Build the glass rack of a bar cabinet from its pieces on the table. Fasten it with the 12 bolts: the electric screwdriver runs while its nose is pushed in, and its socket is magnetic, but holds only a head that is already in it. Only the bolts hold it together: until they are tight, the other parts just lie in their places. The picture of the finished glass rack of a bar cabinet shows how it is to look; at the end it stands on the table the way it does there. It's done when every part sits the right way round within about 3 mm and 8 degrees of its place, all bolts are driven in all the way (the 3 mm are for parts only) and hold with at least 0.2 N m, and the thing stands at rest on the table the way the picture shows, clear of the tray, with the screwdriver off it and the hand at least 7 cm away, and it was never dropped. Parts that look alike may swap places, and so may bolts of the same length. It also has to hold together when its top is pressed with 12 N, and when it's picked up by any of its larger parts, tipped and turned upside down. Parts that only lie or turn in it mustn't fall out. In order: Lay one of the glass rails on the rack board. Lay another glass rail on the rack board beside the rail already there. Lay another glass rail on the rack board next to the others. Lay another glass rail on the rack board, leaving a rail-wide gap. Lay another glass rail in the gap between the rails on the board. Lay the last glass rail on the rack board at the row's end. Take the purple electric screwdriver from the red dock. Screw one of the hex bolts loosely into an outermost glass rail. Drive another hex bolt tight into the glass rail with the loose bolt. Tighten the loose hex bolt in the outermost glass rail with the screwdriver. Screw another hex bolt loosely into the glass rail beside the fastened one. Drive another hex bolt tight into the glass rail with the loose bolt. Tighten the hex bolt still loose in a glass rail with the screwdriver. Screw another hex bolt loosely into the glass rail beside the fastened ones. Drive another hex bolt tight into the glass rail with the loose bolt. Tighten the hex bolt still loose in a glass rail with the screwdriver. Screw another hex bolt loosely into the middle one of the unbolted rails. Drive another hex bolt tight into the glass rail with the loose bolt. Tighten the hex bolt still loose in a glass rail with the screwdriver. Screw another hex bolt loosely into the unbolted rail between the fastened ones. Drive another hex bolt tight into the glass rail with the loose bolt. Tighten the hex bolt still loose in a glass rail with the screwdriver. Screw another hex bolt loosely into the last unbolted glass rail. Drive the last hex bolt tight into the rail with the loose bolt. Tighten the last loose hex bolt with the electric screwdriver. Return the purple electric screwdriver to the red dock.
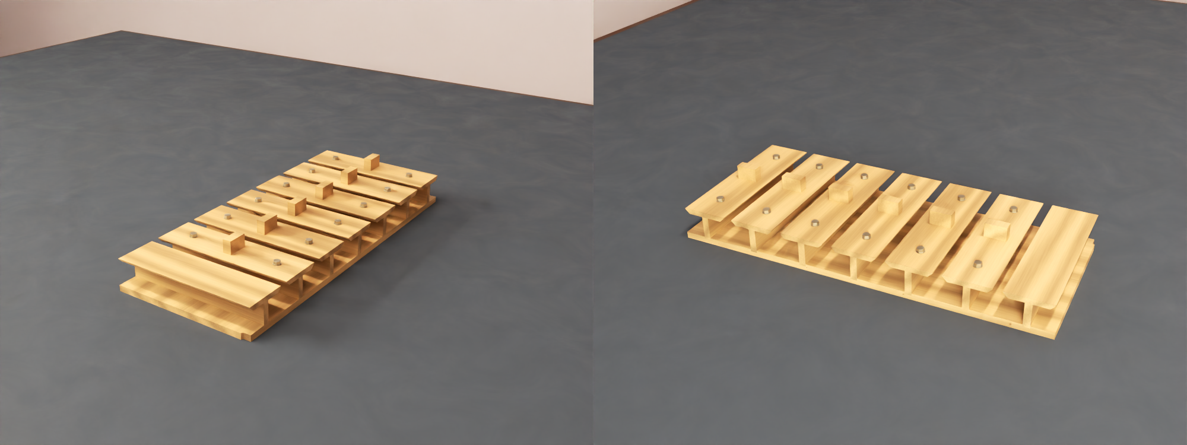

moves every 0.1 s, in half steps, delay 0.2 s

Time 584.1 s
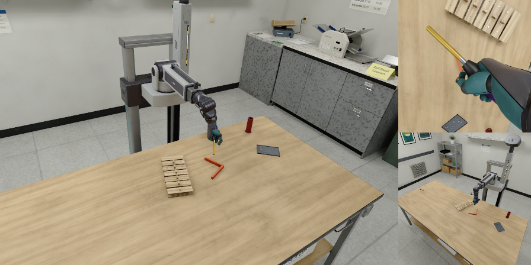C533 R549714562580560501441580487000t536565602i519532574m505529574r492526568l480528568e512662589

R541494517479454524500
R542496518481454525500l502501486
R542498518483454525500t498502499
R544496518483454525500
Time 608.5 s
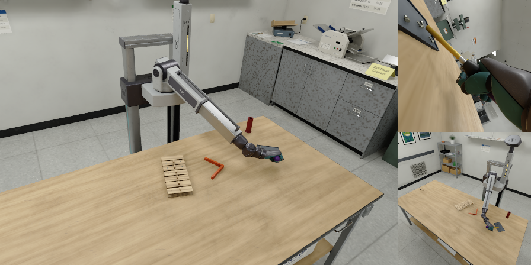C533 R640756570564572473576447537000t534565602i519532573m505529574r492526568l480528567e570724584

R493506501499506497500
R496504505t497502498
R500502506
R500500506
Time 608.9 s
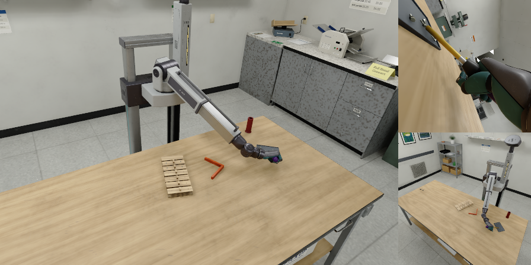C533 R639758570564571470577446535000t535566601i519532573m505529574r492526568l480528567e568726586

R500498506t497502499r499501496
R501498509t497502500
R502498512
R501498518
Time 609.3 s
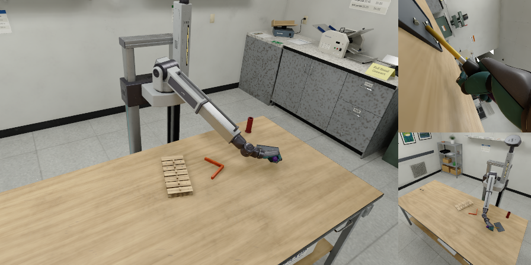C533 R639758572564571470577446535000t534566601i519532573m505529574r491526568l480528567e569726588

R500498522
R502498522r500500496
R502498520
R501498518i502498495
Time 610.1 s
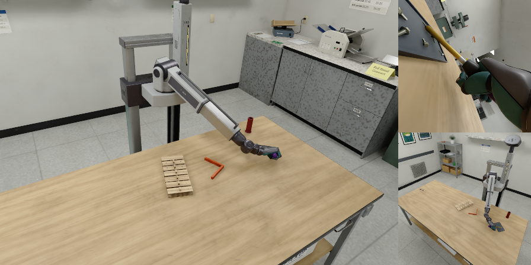C533 R640758580564571470577446535000t534565602i519531574m505529574r491526568l480528567e569725596

hold
Rt499501500l502500486
Ri501499495
hold
Rr500500496
R500498500
Rr499500496
Rl502501486
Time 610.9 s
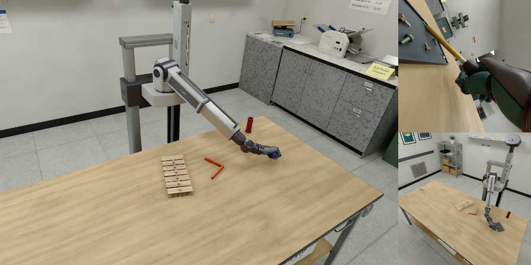C533 R640758581564571470577446535000t536564603i519531574m505529574r492526568l480527567e569725596

hold
Ri501500495
hold
hold
hold
Ri500499495
Rt498502499r500500495
Rt497502499
Rt497502498
hold
Rt497502498
hold
hold
Rt498502500i501499495r501500495l503501486
hold
Ri502499495
hold
hold
hold
Rr500500496
Rt497503499l502501486
hold
Rr499500496
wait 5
R497498501
hold
R499498502
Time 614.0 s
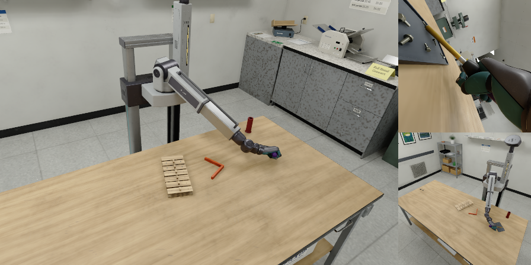C533 R640758581564571470577446535000t535565602i519531573m505529574r491526568l480528567e569725597

R499498502
R498498504
Rr500500495l502501486
R499498502t497504498
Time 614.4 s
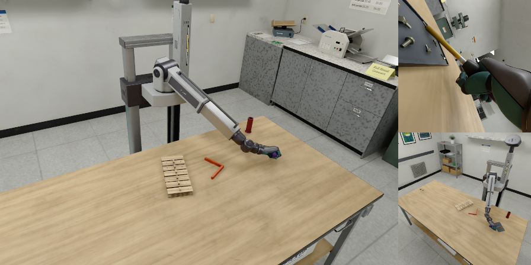C533 R640758582564571470577446535000t535565602i519531573m505529574r491526568l480528567e569725597

hold
hold
R498498499
Rt497503498r501500496
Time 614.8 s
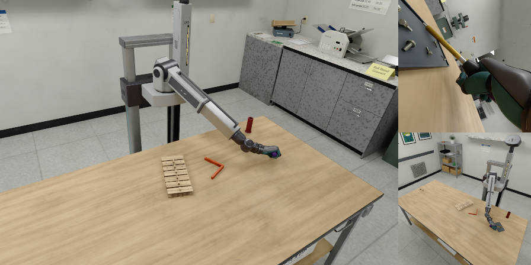C533 R641758583564571470577446535000t535566602i519532574m505529574r491526568l480528567e569725597

hold
hold
hold
hold
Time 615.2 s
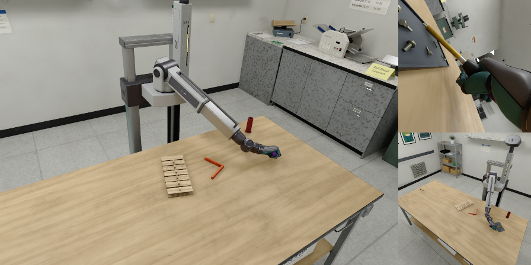C533 R640758583564571470577446535000t536565601i519531574m505529574r491526568l480528567e569725598

hold
Rt498502499r500500495
hold
Rr499500495
hold
Rt498502499
hold
hold
hold
hold
Rt499502499
hold
hold
hold
Rt498501500
Rt499500500
Rr500500496
hold
hold
hold
hold
hold
hold
Rr501500495
hold
hold
Ri500499495
hold
hold
Rt498501500r500500496
hold
Rt497502500i501499496r499500496
hold
hold
hold
Rt497503498
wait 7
Rt497503498
R499496497
R498490495i502500496
R496478494t497503499r500501495
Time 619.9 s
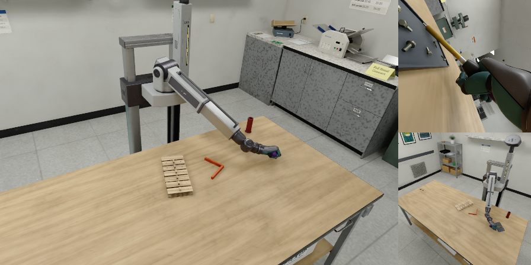C533 R640758583564571470577446535000t535565602i519531574m505529574r491526568l480528567e569725597

R496462494
R485446494501500503500
R463432489501498507500
R438436483504496512500
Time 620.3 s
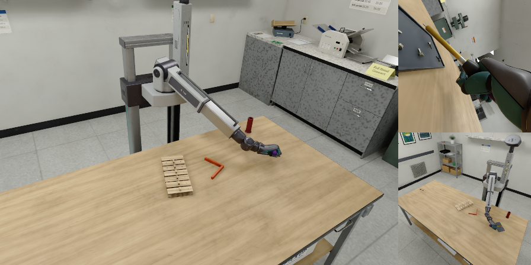C533 R640752582563571470577446535000t534565602i519532574m505529574r492526568l480528567e568718597

R418454479503496519500i501499495
R406470476503498523500r501500496
R402478475503498525500
R404478475505500526500
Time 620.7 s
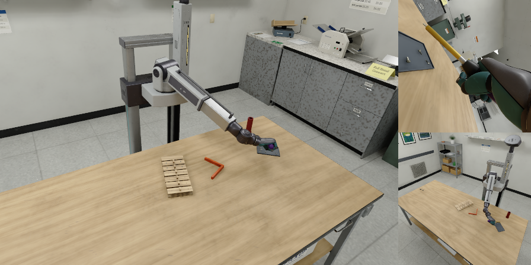C533 R625741578556578472581454536000t534565602i519532574m505529574r492526568l480528567e554704593

R404480475504502528500
R404480475502506531500r500500495
R403480477503508534500
R405478478501510533500i502498495
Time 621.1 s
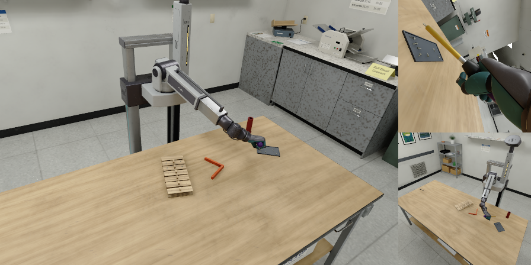C533 R603737573540588474589470535000t534565602i519532574m505529574r492526568l480528567e541692590

R406480476501514533500
R405480478501516535500r499500495
R406480476500518537500t498502499
R408482477498522536500t499501500
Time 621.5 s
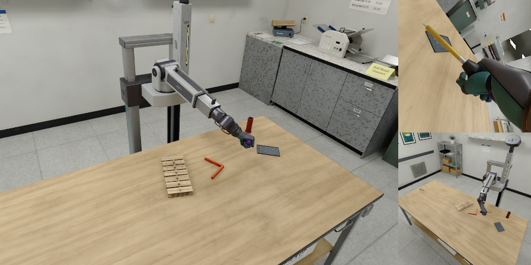C533 R581733568516595472596491526000t534565602i519531574m505529574r492526568l480528567e530681590

R408482477496524535500
R408482477495526537500t499500500
R408482477495530537500
R408484477492532536500t499501499i501499495
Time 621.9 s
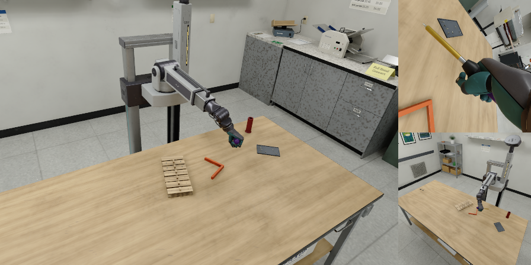C533 R560729563487594470598517510000t535565602i519531574m505529574r491526568l480528567e524673592

R409484475489534537500
R409484475489536537500
R409484475487536536500
R409484475485538535500r500500496
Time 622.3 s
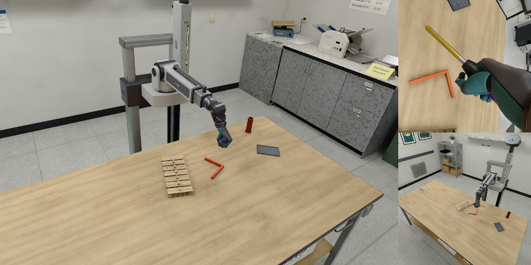C533 R538726558456585471590541485000t536564602i519531574m505529574r491526568l480528567e520668593

R409484475481540535500
R407484474479540535500
R409486475477540534500
R410486476475540533500
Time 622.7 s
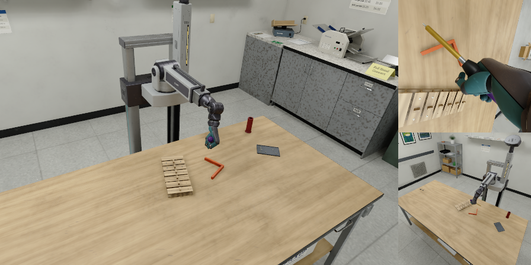C533 R516722553429567479568558455000t536564602i519531574m505529574r491526568l480528567e517669593

R413486475474538532500
R414488473474536532500i500500495r501500496
R412488472472536532500
R411488474469534533500
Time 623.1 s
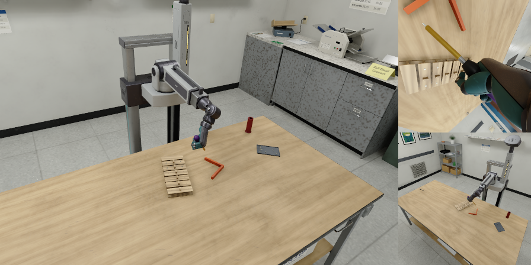C533 R496718549411546493536558427000t536564602i519531574m505529574r491526568l480528567e514674589

R413488475467532534500
R413490475467530534500
R414490473465528531500
R425498478469524528500r499499496
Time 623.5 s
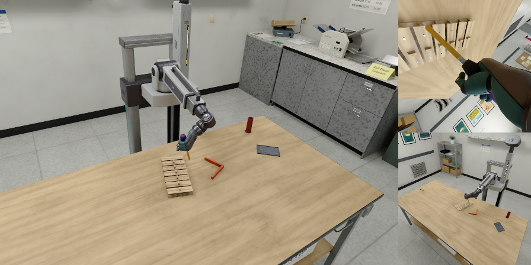C533 R475714544403524509502543410000t536564602i519531573m505529574r492526568l480528567e509684583

R444514483476516522500
R466524488485510515500
R486524492
R497518497
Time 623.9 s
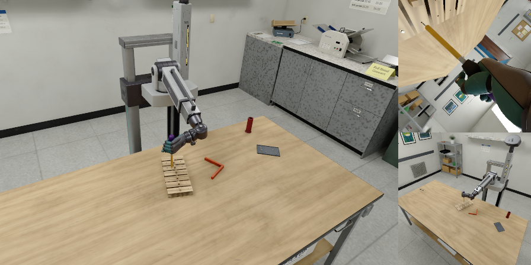C533 R461715540403509521481521404000t536564602i519531573m505529574r492526568l480528567e504695576

R501510498
Ri501499496r500500496
hold
R500500500499500497500
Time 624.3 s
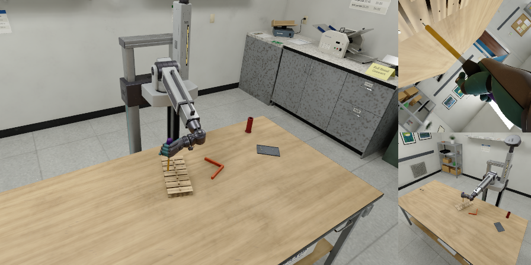C533 R460718540403507523479520404000t536564602i519531573m505529574r492526568l480528567e504697576

hold
hold
hold
hold
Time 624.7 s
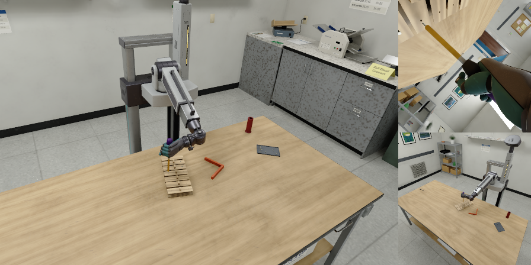C533 R460718540403508522479520404000t536564602i519531573m505529574r492526568l480528567e504697576

hold
Rr500501496
hold
hold
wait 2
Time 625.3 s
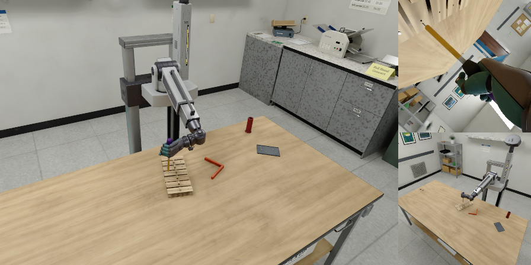C533 R460718540403508522479520404000t536564602i519531573m505529574r492526568l480528567e504697576

hold
hold
R501498498r500500496l503501486
hold
hold
Rl502501486
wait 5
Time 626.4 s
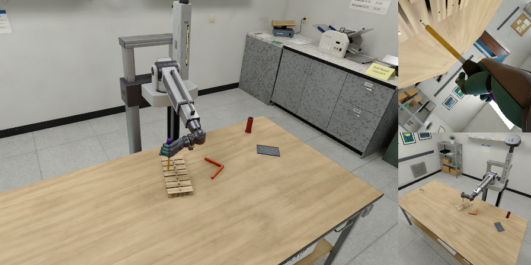C533 R460718540403508522479520404000t536564602i519531573m505529574r492526568l480528567e504697576

Rl502501487
hold
Ri502500496r499499496
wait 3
Rr500500496l501501487
Ri501499496
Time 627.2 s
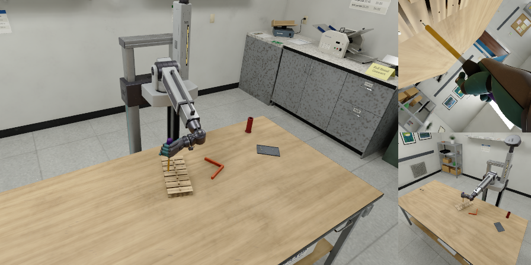C533 R460718540403508522479520404000t536564602i520532574m505529574r491526568l480528567e504697576

hold
Ri500499496l502501487
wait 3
Rl502501486
hold
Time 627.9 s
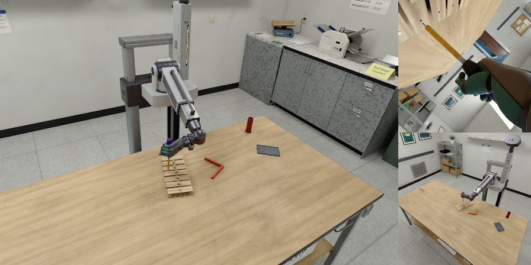C533 R460718540403508522479520404000t536564602i519531574m505529574r491526568l480528567e504697576

hold
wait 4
Rr500501496
hold
hold
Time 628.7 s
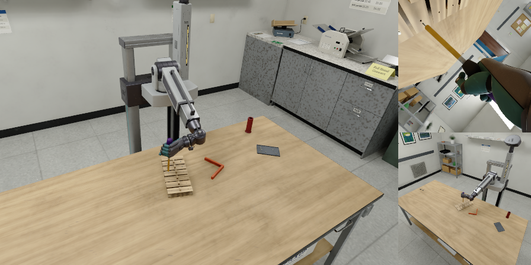C533 R460718540403508522479520404000t536564602i519531574m505529574r492526568l480528567e504697576

hold
hold
R501502498r500500496
R503504499
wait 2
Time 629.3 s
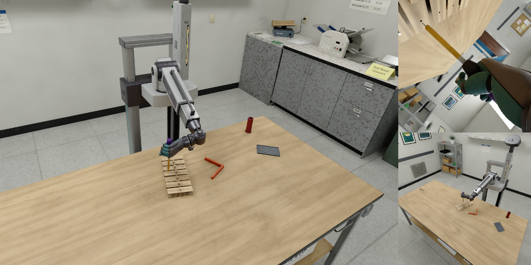C533 R460718540403508522479520404000t536564602i519531574m505529574r492526568l480528567e504698576

hold
hold
hold
hold
hold
Ri501500496
Rr500499496
hold
hold
hold
hold
hold
hold
Ri501499496
hold
Rr500500496
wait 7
Ri500499496
hold
Rl502501485
hold
hold
Rr500501497
Rt498502500
Ri501499496
Rt498501500
Rr499500496
Rt499501499
hold
hold
hold
hold
Rr500500496
hold
hold
hold
hold
hold
R501504498i501500496
R500506500
R500504500
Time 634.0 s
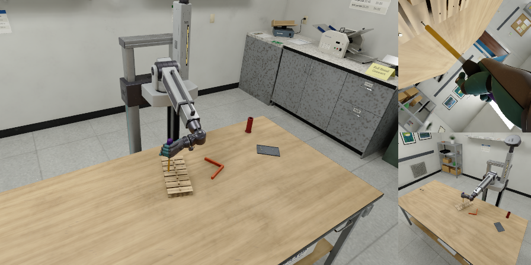C533 R460719540403508522479520404000t536564602i519531573m505529574r491526568l480528567e504698576

hold
Rr501499496
hold
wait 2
Rt498502499i501499496
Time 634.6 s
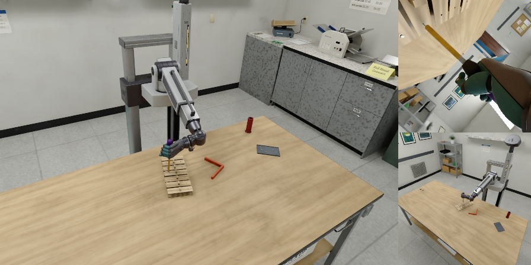C533 R460719540403508522479520404000t536564602i519532574m505529574r492526568l480528567e504698576

Rr500500497
hold
Rr499500497
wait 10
Rr500501496
hold
hold
hold
hold
hold
hold
Rr500500496
hold
hold
hold
hold
hold
hold
hold
hold
Rr500499497
hold
hold
hold
hold
hold
Rr500500496
hold
hold
hold
R499502497
R499504497i501498496
hold
R501502498
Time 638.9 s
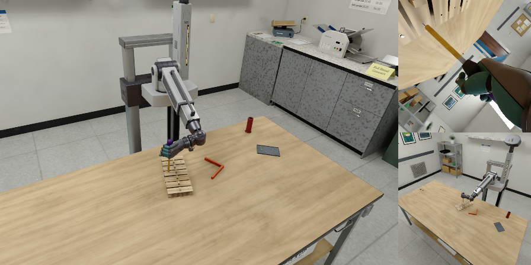C533 R460720540403508522479520404000t536564602i519532574m505529574r492526568l480528567e504699576

R501502498i501499496
R501502498
R500502500
R500502500
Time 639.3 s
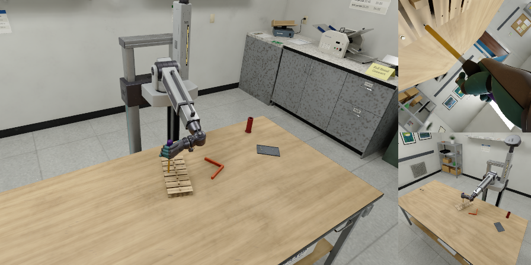C533 R460720540403508522479520404000t536564602i519531574m505529574r492526568l480528567e504699576

hold
hold
hold
Ri501500496
hold
Rr499501497
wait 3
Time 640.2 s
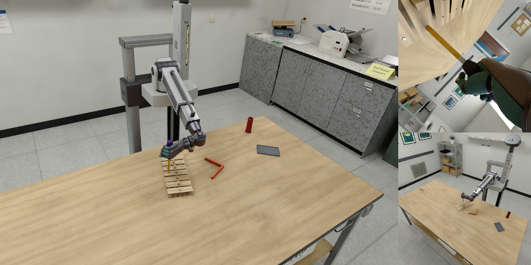C533 R460721540403508522479519404000t536564602i519532574m505529574r491526568l480528567e504700576

hold
hold
Rr500500496
hold
hold
hold
hold
hold
hold
hold
hold
Rr501499496
Ri501499495
hold
hold
hold
Rr500500497
hold
hold
Rr499500497
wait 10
Ri500499496r500500496
hold
hold
Rt499501500
hold
Ri501499496
hold
hold
hold
hold
R499502497
R501504498r500501497
R500506500
R500508500
R501508498
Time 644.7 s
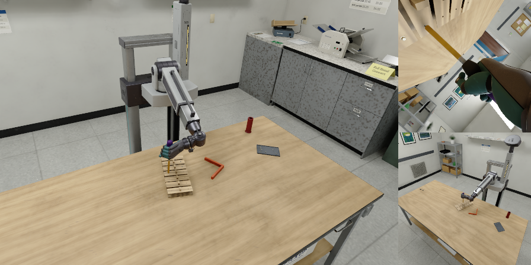C533 R460721540403508522479519404000t536564603i519531574m505529574r491526568l480528567e504700576

R501508498l502501486
Rr501500496
hold
R501506498i501500496
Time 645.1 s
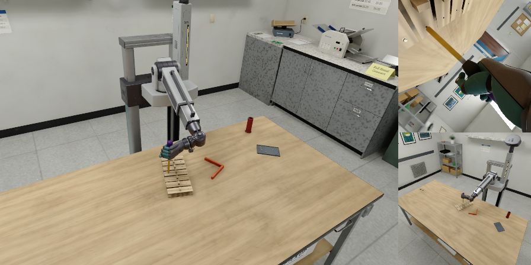C533 R460722540403509522480519404000t536564603i519531574m505529574r492527569l480528567e504700576

hold
hold
hold
hold
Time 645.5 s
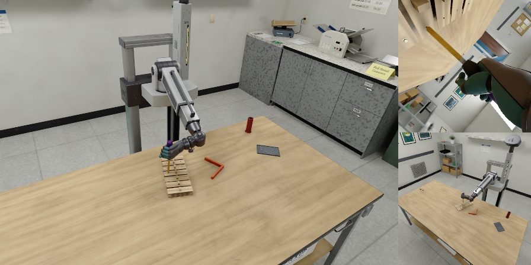C533 R460722540403509522480519404000t536564603i519532574m505529574r492526568l480528567e504700576

R501506498r500499496
Ri502499495
hold
R501506498
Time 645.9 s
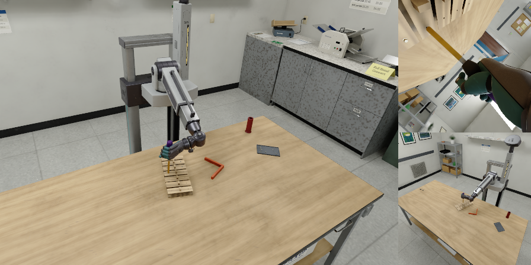C533 R460722540403509522480519404000t536564603i519532574m505529574r492526568l480528567e504700576

hold
hold
Ri501499495r500500496
hold
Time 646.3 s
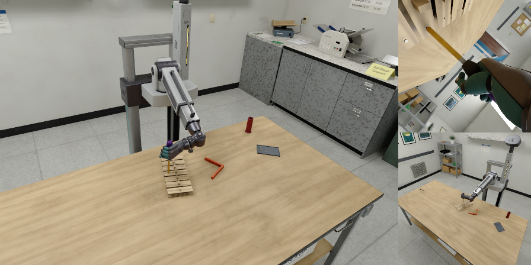C533 R460722540403509522480519404000t536564602i520532574m505529574r492526568l480528567e504700576

R501506498
hold
Ri500499495
R501502498
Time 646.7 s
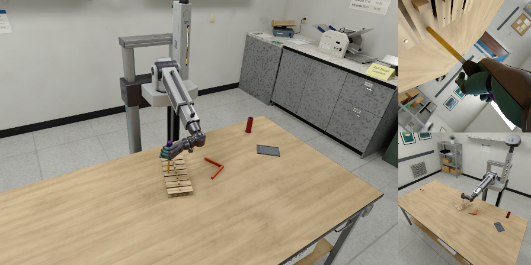C533 R460722540403509522480519404000t536564602i520532574m505529574r492526568l480528567e504701576

R501500498
R501500498r499500497
R501500498
hold
